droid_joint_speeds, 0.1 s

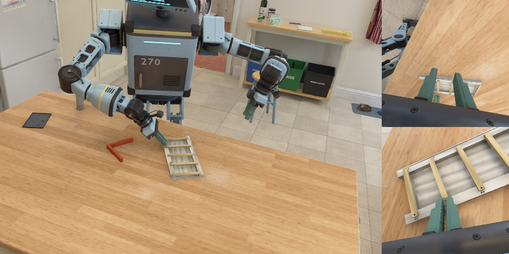R joints 88 30 -95 100 81 -39 -20, 434 20 805, 0 64 -77, 100 -6 -5, 6. L joints 63 75 -38 109 99 -87 -64, 422 383 951, 0 -35 -94, 100 -3 1, 30. Torso joints 441. Base. Camera 1827 -47 1665, -87 11 -48, 8 99 8

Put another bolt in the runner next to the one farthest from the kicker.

[-0.02, -0.01, 0.00, -0.02, 0.00, 0.01, -0.02, 1.00, 0.00, 0.00, 0.00, 0.00, 0.00, 0.00, 0.00, 0.73, 0.000, 0.000, 0.000, 0.00]
